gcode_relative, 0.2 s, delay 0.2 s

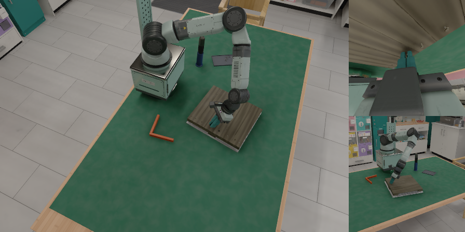R 380 -167 63, -34 -27 -90, 63 -78 0, 6. Camera 463 -848 1108, -23 51 -83, 91 41 0

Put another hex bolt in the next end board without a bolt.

G91 G1 X0.0 Y0.0 Z0.0 A0.0 B0.0 C0.0 S20.1
